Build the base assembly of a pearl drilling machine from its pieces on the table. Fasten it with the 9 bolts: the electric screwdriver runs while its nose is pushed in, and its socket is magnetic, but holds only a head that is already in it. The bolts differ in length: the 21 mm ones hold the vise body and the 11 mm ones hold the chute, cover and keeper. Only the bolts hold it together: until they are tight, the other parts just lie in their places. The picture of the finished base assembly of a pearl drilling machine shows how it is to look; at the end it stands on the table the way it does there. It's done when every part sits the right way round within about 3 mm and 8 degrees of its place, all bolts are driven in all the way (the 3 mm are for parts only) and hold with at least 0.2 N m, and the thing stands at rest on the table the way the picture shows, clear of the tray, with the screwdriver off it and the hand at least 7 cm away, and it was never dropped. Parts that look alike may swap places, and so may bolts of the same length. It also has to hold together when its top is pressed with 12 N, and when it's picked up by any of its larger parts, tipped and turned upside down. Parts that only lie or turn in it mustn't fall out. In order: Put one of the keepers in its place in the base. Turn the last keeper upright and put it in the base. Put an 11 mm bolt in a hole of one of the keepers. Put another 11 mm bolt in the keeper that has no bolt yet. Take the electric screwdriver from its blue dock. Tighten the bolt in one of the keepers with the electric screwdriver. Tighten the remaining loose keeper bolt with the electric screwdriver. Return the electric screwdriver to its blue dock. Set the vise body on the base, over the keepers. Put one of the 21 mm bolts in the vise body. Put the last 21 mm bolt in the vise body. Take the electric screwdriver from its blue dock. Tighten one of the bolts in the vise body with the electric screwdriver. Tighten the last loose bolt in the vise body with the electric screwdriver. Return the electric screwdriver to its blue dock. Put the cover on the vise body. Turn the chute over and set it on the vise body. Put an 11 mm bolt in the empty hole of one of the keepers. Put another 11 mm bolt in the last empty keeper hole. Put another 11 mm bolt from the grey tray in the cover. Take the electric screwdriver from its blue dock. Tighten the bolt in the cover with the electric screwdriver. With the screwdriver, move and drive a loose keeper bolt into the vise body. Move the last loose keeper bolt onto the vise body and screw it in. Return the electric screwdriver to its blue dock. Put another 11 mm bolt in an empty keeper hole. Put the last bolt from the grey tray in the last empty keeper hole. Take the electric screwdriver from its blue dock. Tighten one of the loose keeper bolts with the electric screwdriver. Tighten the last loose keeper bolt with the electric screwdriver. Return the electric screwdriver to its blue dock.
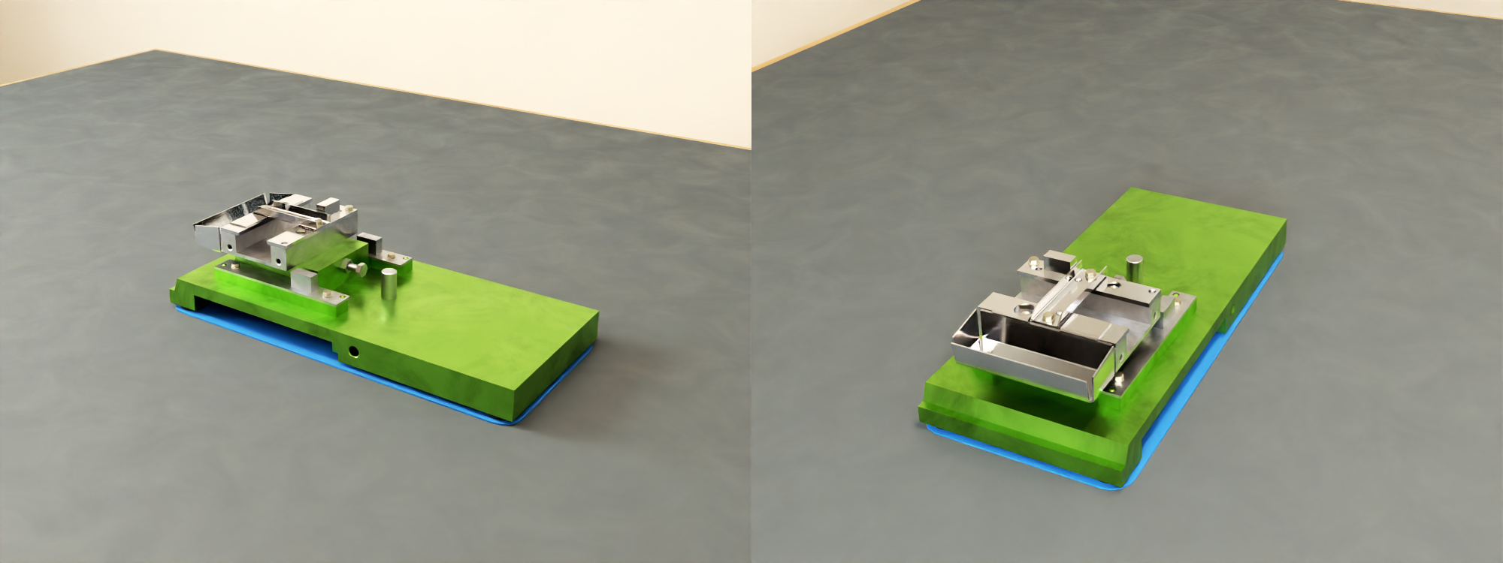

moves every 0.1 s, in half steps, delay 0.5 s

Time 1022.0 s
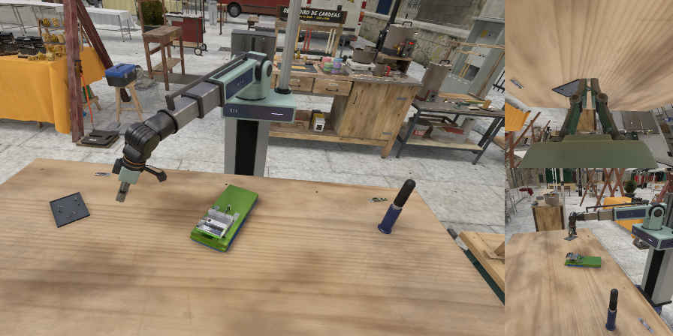C535 R408642404462592491524500403006e441588431

R648494473532452460500
R642498472532454466500
R636502472532458470500
R626506477527464476500
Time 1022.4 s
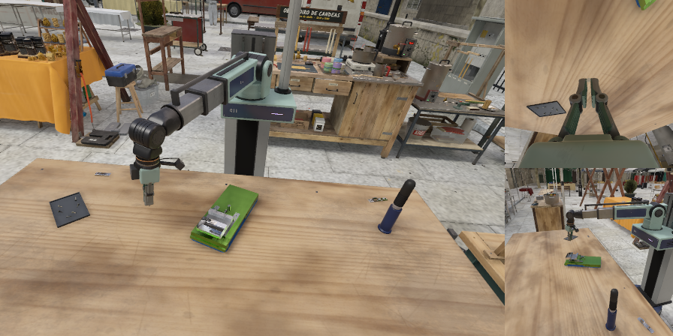C535 R432639399492600495552500415006e446582426

R613512483523472481500
R591522487519480487500
R565532490513486491500
R539536492508492494500
